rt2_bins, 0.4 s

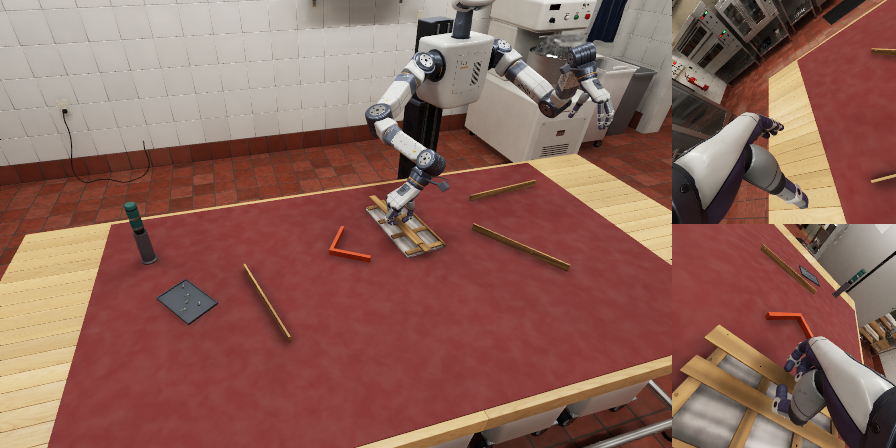R 537 -654 47, 1 -1 -100, -12 -99 1, 11, tips 16 29 107, 18 64 107, 7 45 63, -10 43 56, -22 42 51. L 618 95 275, 0 0 -100, -100 0 0, 96, tips 15 12 123, 21 -106 124, 4 -106 125, -13 -107 122, -28 -104 102. Base. Camera 1350 -1371 833, -69 41 -59, 51 86 0

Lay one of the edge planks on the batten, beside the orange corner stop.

0 126 120 113 128 126 127 255 128 128 128 128 128 128 128 128 128 128 128 128 128 128 128 128 128 128 128 128 128 0 128 128 128 128 128 128 128 128 128 128 128 128 128 128 128 128 128 128
